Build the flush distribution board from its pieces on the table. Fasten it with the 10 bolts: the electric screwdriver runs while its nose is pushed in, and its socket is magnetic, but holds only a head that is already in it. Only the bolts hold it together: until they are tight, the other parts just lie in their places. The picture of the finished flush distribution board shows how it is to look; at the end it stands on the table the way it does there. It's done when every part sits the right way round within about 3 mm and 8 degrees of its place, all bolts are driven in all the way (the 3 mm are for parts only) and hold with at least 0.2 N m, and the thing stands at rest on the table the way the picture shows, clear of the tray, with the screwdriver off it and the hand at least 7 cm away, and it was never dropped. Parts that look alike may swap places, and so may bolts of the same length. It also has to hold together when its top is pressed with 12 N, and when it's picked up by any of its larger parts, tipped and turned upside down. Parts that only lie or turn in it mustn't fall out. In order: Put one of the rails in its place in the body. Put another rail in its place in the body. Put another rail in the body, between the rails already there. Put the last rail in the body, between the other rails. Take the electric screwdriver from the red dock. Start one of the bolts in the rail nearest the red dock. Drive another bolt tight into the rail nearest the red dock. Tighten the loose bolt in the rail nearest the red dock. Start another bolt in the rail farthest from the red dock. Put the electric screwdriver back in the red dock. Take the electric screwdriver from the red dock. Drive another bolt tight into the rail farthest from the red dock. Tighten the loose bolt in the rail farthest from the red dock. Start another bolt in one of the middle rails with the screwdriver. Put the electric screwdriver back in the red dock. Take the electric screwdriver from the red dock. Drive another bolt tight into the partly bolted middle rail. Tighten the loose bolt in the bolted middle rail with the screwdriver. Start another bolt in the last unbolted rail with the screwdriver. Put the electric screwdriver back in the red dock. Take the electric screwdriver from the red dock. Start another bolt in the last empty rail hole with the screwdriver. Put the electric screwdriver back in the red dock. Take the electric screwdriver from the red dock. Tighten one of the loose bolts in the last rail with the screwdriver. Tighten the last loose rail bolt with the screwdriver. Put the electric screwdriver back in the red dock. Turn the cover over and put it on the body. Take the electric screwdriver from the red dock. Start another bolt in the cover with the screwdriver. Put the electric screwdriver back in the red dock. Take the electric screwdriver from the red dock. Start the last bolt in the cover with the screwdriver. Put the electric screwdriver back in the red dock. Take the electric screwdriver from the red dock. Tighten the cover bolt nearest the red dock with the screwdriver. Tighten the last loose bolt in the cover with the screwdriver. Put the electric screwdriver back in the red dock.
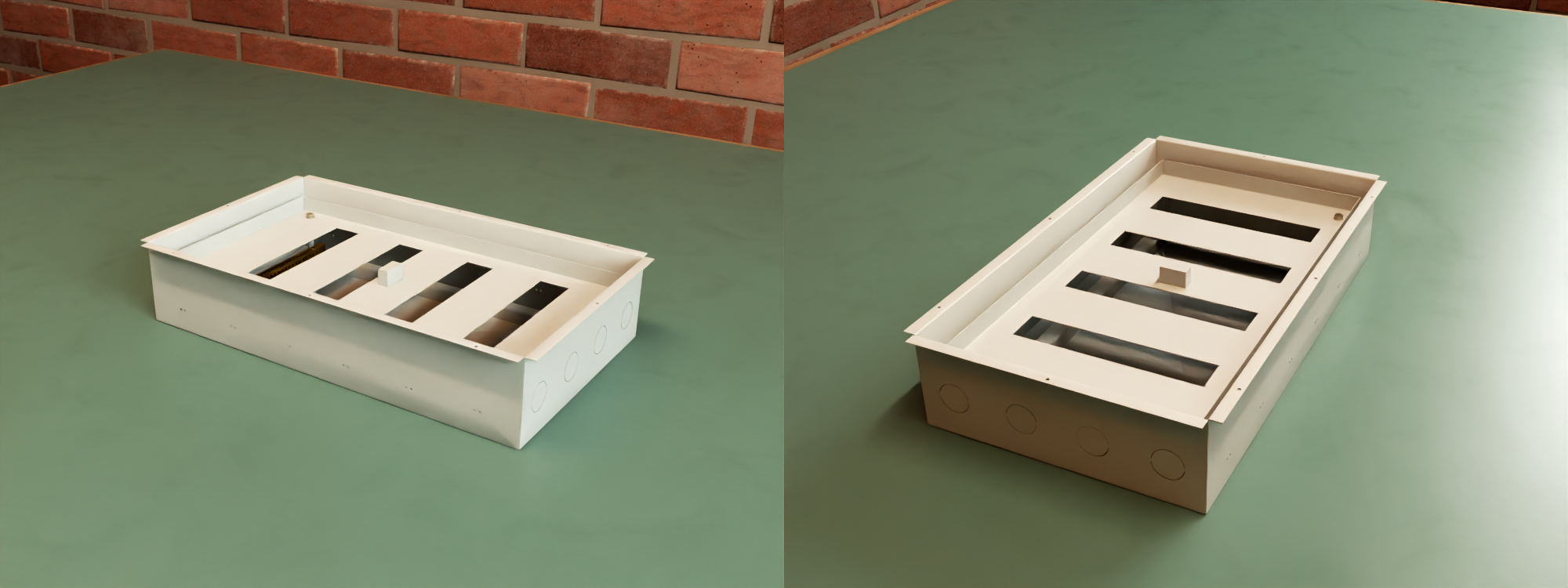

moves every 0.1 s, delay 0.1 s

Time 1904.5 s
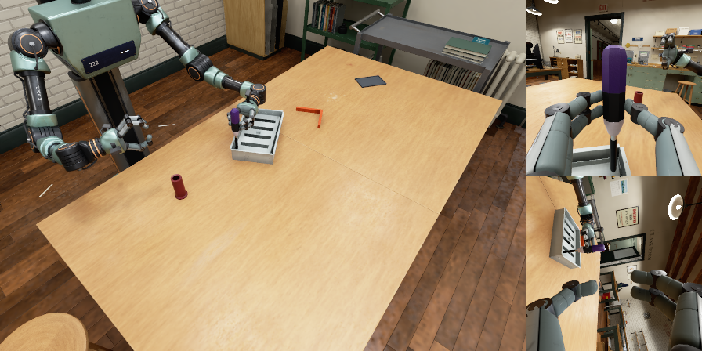C546 R407650447587495549503401485040t500471629i512528631m488528631e298675469 L472677490463497407407499537024t500521646i512479646m488480645e425666585

hold
hold
hold
hold
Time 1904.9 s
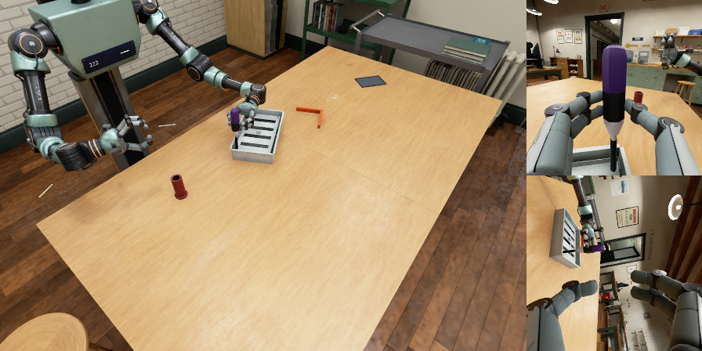C546 R407650447587495549503401485040t500471629i512528631m488528631e298675469 L472676490463497407407499537024t500521646i512479646m488480645e425666585

hold
hold
Li500521492m500515496
hold
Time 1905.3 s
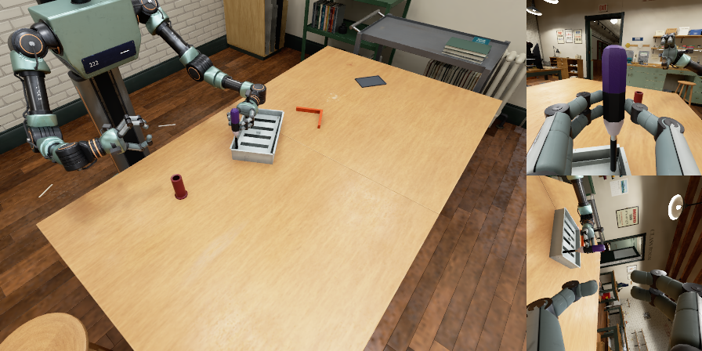C546 R407650447587495549503401485040t500471629i512528631m488528631e298675469 L472676490463497407407499537024t500521646i512479646m488480645e425666585

hold
hold
hold
hold
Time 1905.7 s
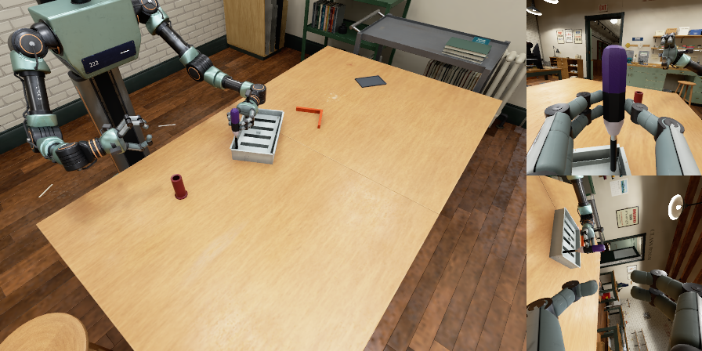C546 R407650447587495549503401485040t500471629i512528631m488528631e298675469 L472676490463497407407499537024t500521646i512479646m488480646e425666585

hold
hold
hold
hold
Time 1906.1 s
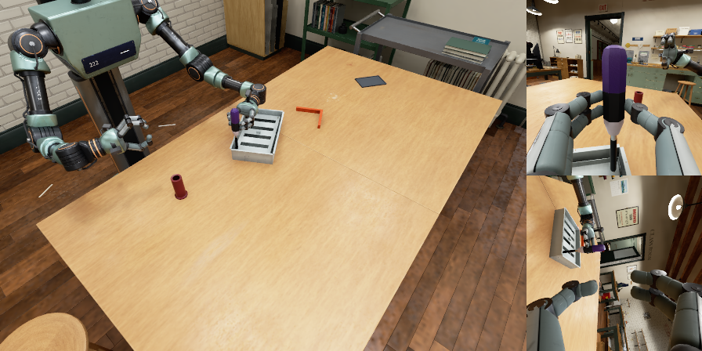C546 R407650447587495549503401485040t500471629i512528631m488528631e298675469 L472676490463497407407499537024t500521646i512479646m488480646e425666585

hold
hold
hold
hold
